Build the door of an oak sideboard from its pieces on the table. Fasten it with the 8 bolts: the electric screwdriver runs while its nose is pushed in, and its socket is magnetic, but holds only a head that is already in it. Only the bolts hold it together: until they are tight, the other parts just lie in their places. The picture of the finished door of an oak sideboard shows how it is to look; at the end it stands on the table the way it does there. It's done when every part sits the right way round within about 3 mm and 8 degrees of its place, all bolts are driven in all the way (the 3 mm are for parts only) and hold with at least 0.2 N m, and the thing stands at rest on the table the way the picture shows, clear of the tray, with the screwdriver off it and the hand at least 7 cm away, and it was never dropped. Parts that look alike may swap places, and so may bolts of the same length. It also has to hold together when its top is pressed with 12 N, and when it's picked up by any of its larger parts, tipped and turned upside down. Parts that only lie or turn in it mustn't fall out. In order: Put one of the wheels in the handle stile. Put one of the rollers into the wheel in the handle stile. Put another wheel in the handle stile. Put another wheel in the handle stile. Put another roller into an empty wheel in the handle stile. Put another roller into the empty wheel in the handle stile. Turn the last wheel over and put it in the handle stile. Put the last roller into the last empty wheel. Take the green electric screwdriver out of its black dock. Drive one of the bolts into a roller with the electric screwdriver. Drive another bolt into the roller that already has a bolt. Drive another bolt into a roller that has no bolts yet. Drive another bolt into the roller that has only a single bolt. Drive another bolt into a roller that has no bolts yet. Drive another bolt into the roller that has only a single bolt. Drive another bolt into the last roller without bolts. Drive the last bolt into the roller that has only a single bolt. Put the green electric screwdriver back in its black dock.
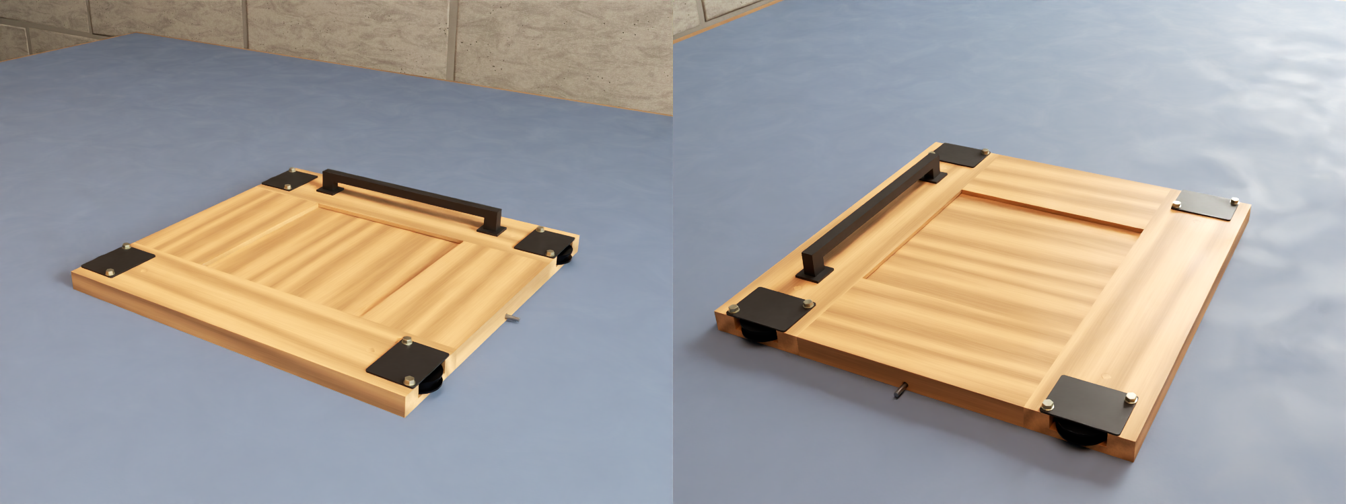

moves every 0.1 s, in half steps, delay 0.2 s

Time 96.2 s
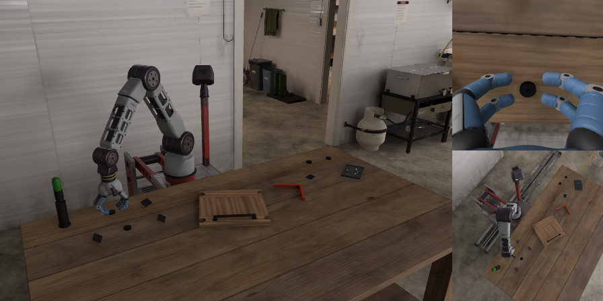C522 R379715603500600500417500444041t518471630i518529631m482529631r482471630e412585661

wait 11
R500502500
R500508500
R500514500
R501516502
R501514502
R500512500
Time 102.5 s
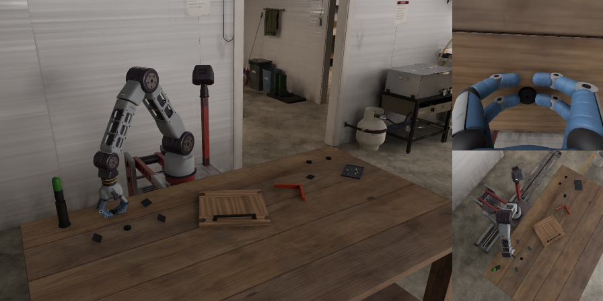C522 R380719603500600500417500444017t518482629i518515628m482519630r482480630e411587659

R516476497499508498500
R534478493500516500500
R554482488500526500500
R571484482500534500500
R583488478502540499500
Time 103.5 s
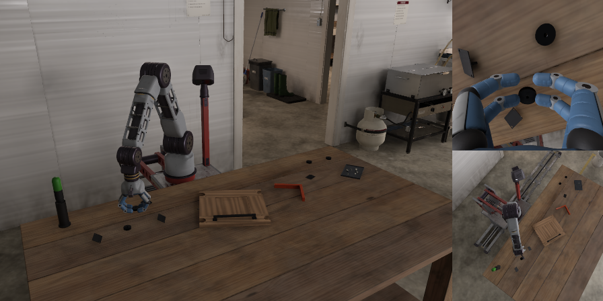C522 R408711596500600500401500488017t518482629i518515628m482519630r482480630e425582661

R592494483499546498500
R594496484501546497500
R592498483501546497500
R590498484500544500500
R592496485500544500500
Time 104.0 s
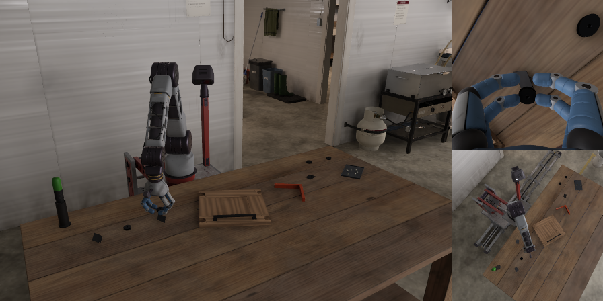C522 R433709590500600500405500531017t518482629i518515628m482519630r482480630e435582660

R592498485499546498500
R591500486499546498500
R585504488501542497500
R579506489499536498500
R565510491500530500500
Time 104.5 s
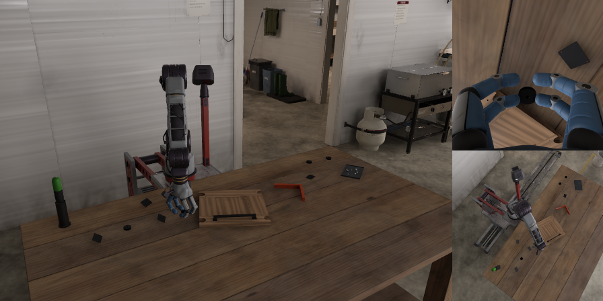C522 R458709586499600499426500567017t518482629i518515628m482519630r482480630e445584657

R551516491500526500500
R533522495499518498500
R514524498
R502518499
R500508500
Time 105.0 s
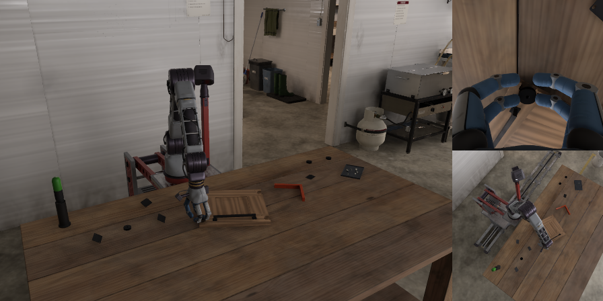C522 R471713584499600499443500582017t518482629i518515628m482519630r482480630e453587653

hold
hold
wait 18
R501502502503502501500
R502504504
hold
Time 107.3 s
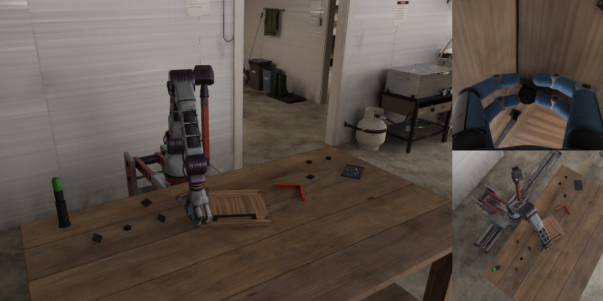C522 R471715584500600499443501582017t518482629i518515628m482519630r482480630e453588651

R499502503
R500504500
R500506500
R500506500
R500504500
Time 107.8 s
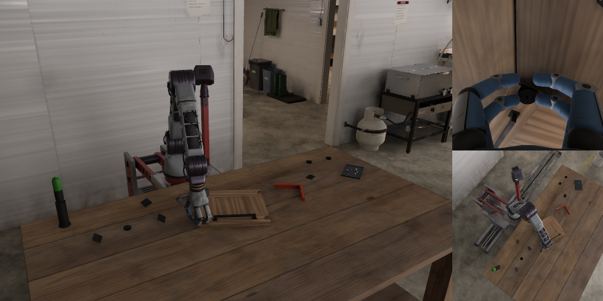C522 R472716584499600500444500583017t518482629i518515628m482519630r482480630e454589651

hold
hold
R500500500
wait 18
Rr500504499
Rt500497500i500503501m500499499r500501499
Rt500494501i500508502m500504500r500497500
Rt500493501i500510502m500507501r500494501
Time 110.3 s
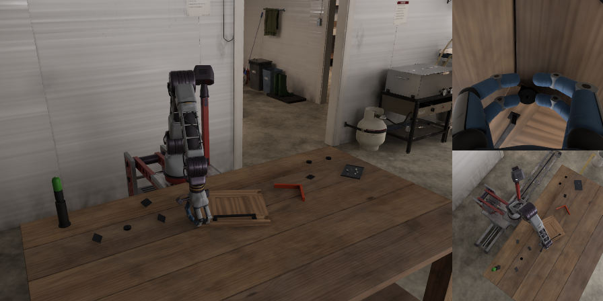C522 R472717584499600500444500583017t518482629i518515628m482519630r482480630e454589650

Rt500495501m500507501r500494501
hold
hold
hold
Ri500501500
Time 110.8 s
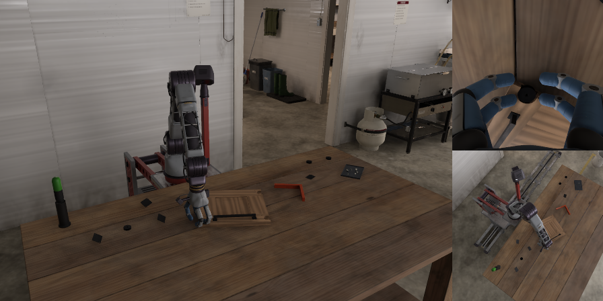C522 R472717584499600500444500583033t518475630i518525630m482525630r482475630e454589650

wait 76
R500494500
R498486501
R494480505502494499500
R484480512501484497500t500499500i500501500m500501500r500499500
R466482525503468496500t500495500i500504500m500504500r500496500
R447486538505454496500t500494500i500506500m500506500r500494500
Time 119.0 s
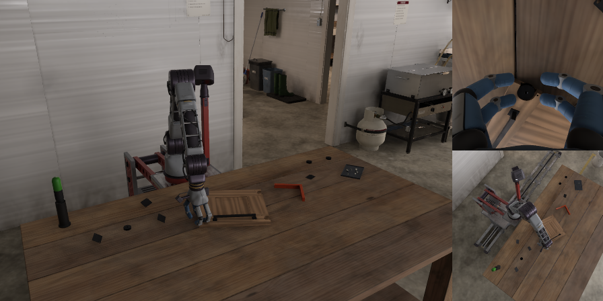C522 R471714584500600501442499582036t518474631i518526630m482526630r482474630e453588652

R437490545506444495500
R433490550507438497500
R427492551507434497500m500501500
R421492553508432498500
R419494554511428499500
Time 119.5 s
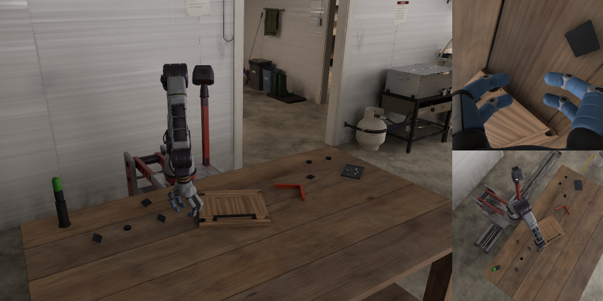C522 R458711595503600505413500550047t518468631i518532631m482532631r482468631e445583659

R419498552511424499500
R418502550512422501500
R417504549511422504500
R419504548510422506500
R420504547510422506500
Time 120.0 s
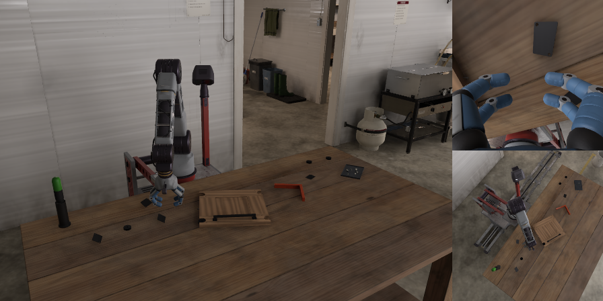C522 R438710609499599514400500491048t518468631i518532630m482532631r482468630e438579666

R425504542508428507500
R431508537506436508500
R442510532506446508500
R452510525503458507500
R467512518503472505500
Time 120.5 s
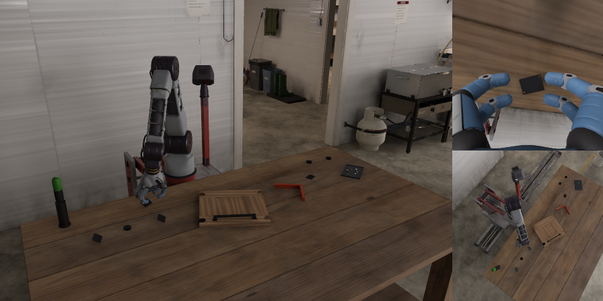C522 R415711623482597516434500425048t518468631i518532630m482532631r482468630e433577672

R480514509502484504500
R491512504
hold
hold
hold
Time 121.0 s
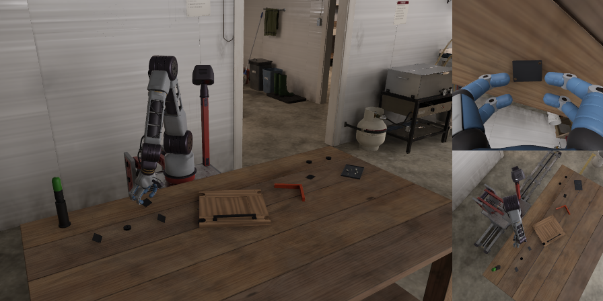C522 R406714627475596513453500411048t518468631i518532630m482532631r482468630e432577672

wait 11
R498506501
R495510503
R495512503
R496508502
R498506501
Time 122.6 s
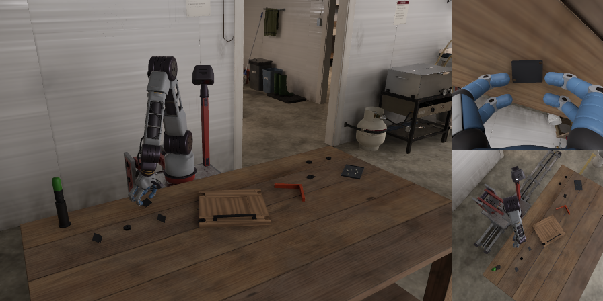C522 R406716627475596513453500412048t518468631i518532630m482532631r482468630e431577672

R498502501
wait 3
Ri500499500m500499500r500501500
Rt500504500i500495500m500495500r500505500
Rt500507500i500492500m500492500r500508500
Rt500510500i500490500m500490500r500510500
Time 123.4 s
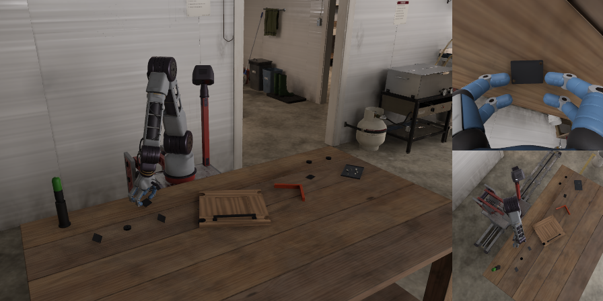C522 R405716627475596513453500412047t518468631i518532631m482532631r482468631e431578671

Rt500501500i500498500m500495500r500505500
Rt500499499i500500499m500495500r500505500
Rt500500499i500497499m500499500r500501500
Rt500503499i500494498m500496498r500504498
Rt500504499i500493498m500496498r500504498
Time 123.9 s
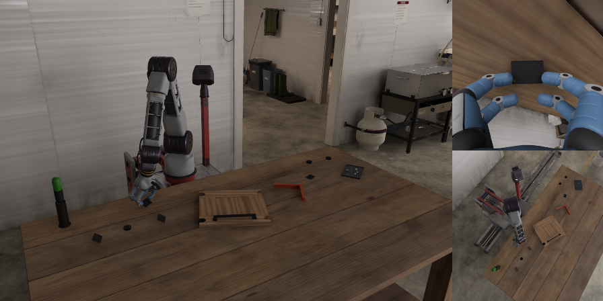C522 R405716627475596513453500412039t518472630i518528631m482522631r482478630e431578671

Rt500505499i500492498m500495498r500505498
Rt500506498i500491497m500496499r500504499
Rt500507498i500490497m500496499r500504499
Ri500489497m500497499r500503499
Rt500508497i500488496m500497499r500503499
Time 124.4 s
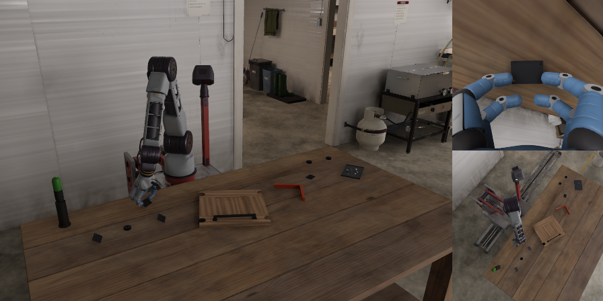C522 R405716627475596513453500412039t518472631i518527631m482517628r482483628e431578671

hold
hold
hold
Rt500507497
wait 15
R500492500
R500482500
R506474495499498498500i500489496
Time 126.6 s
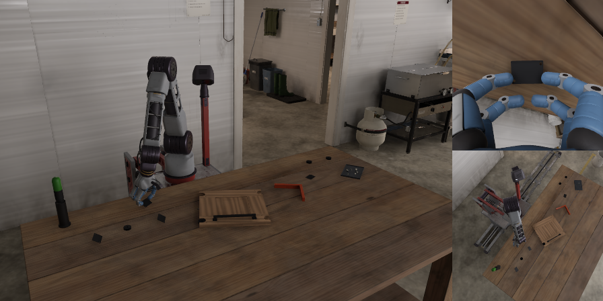C522 R405716627475596513453500412039t518472631i518527631m482513627r482487627e431578671

R516472488497494495500
R535476476496490491500
R552482464494486487500
R567488455493482486500
R578490450493480481500
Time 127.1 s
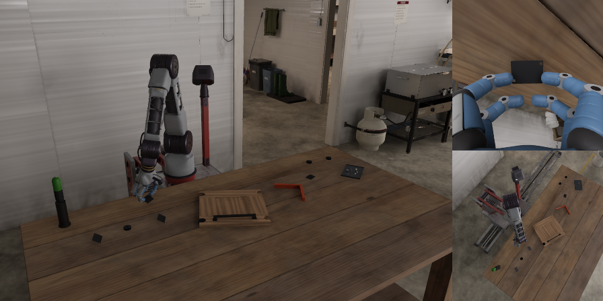C522 R408711626477597511456500410038t518472631i518527631m482513627r482487627e433576676

R581492448494480478500
R581494450494480478500
R582496450494478478500t500508496
R584496449494478478500
R584498449497480479500
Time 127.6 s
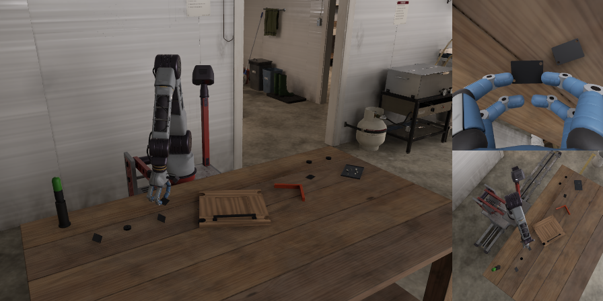C522 R428708612491600503472500404038t518472631i518527631m482513627r482487627e437576674

R584500449499480479500
R584504449499480479500
R583508451499480479500t500507497
R578510454499480479500
R569510458499484480500
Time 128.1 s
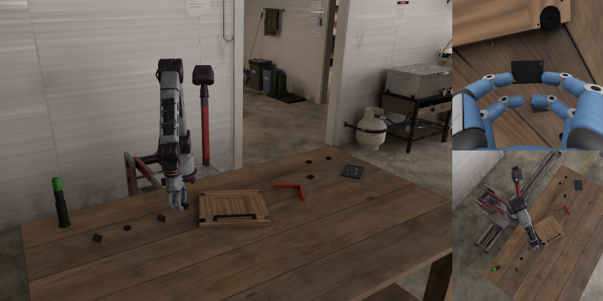C522 R453707597511599500493501400038t518473631i518527631m482513627r482487627e441580665

R553514468500488487500
R542522476499490489500
R524524486
R508524494500498496500
R502514499
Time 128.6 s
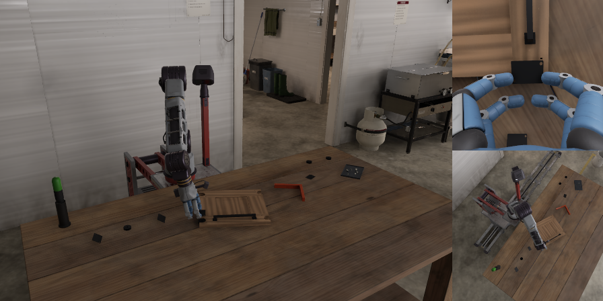C522 R470711587525597503507501400038t518473631i518527631m482513627r482487627e445586654

hold
hold
R498500501
hold
hold
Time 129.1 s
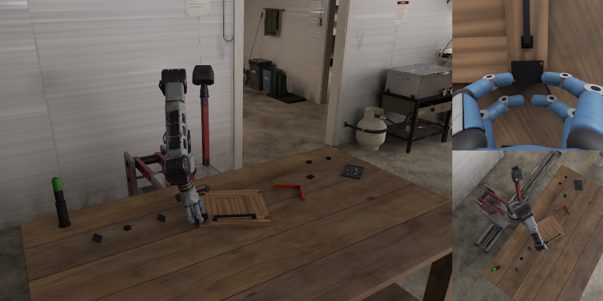C522 R471714586527596503508501400038t518473631i518527631m482513627r482487627e446587651

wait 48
R500500500499500503500
R501502497497500508500
R503502496498500510500
hold
R500502500
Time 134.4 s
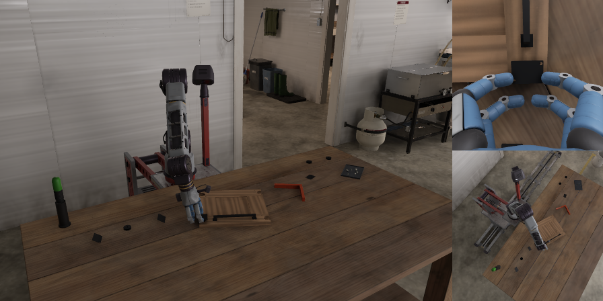C522 R471715586523597502508500400038t518473631i518527631m482513627r482487627e446587651

hold
R498502501
hold
R499500498
hold
R500502500
